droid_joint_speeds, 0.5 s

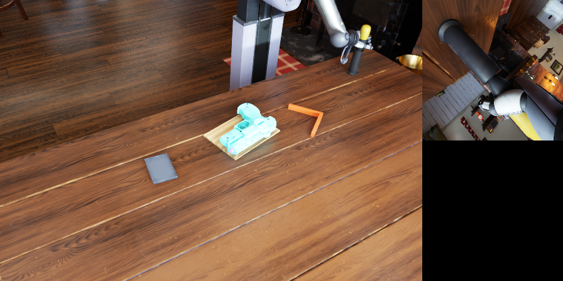R joints 121 2 19 93 -102 58 -59, 497 128 142, 56 80 -20, -83 53 -18, 0, tips 28 35 100, 17 35 88, 6 33 78, -8 26 69. Torso joints 707. Base. Camera 1383 -1192 884, -64 39 -67, 51 86 1

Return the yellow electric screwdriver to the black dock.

[0.00, 0.00, 0.00, 0.00, 0.00, 0.00, 0.00, 0.00, -0.023, -0.055, -0.003, 0.000, 0.064, 0.004, -0.002, 0.082, 0.024, -0.002, 0.098, 0.042, 0.000, 0.000, 0.000, 0.000]
